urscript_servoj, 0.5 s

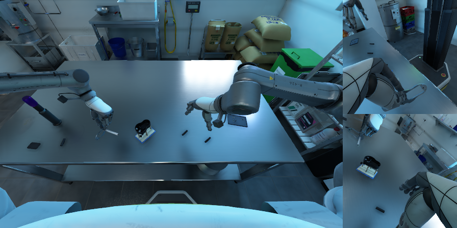R joints 55 63 -52 133 -121 68 -139, 450 -116 203, 0 0 -100, 77 64 0, 104, tips 9 -10 133, 25 112 135, 7 113 135, -11 113 131. L joints 69 76 -85 108 124 -69 -61, 463 337 125, -31 20 -93, 22 97 13, 0, tips 18 -45 132, 18 -56 134, 7 -48 68, -11 -46 60. Torso joints 729. Base. Head 0 52. Camera 131 1 660, 61 0 -79, 0 -100 0
servoj([0.9529, 1.1082, -0.9117, 2.3245, -2.1106, 1.1804, -2.4279]) # right
rq_move(0) # right
set_thumb([0.009, -0.010, 0.133]) # right
set_index([0.025, 0.112, 0.135]) # right
set_middle([0.007, 0.113, 0.135]) # right
set_ring([-0.011, 0.113, 0.131]) # right
servoj([1.1965, 1.3240, -1.4759, 1.8914, 2.1694, -1.2054, -1.0728]) # left
rq_move(255) # left
set_thumb([0.018, -0.045, 0.132]) # left
set_index([0.018, -0.056, 0.134]) # left
set_middle([0.007, -0.048, 0.068]) # left
set_ring([-0.011, -0.046, 0.060]) # left
set_torso([0.729])
set_base([0.000, 0.000, 0.0000])
set_head([-0.0001, 0.9081])

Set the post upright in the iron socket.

servoj([1.1697, 1.3825, -1.4367, 1.8950, 2.2805, -1.0663, -0.8529]) # left
set_thumb([0.022, -0.079, 0.114]) # left
set_index([0.025, -0.024, 0.113]) # left
set_base([0.000, 0.000, 0.0002])
